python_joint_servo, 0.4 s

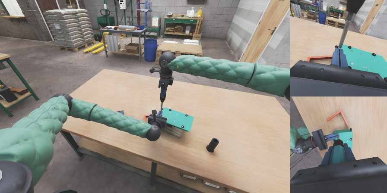R joints 90 19 -92 98 -91 88 -10, 737 107 318, 0 0 -100, 100 -2 0, 34. L joints 62 43 -101 121 -22 -81 -78, 727 108 155, 97 -2 -24, -2 -100 0, 2. Torso joints 759. Base. Camera 148 30 769, 74 24 -63, 31 -95 0
right.servo_j([1.572, 0.325, -1.600, 1.710, -1.585, 1.533, -0.170])
right.gripper.move(0.034)
left.servo_j([1.087, 0.752, -1.764, 2.120, -0.390, -1.412, -1.366])
left.gripper.move(0.002)
torso.move(0.759)
base.move(0.000, 0.000, 0.000)

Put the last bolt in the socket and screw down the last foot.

right.servo_j([1.573, 0.326, -1.600, 1.711, -1.584, 1.534, -0.169])
right.gripper.move(0.000)
left.servo_j([1.093, 0.754, -1.759, 2.129, -0.388, -1.417, -1.374])
left.gripper.move(0.003)
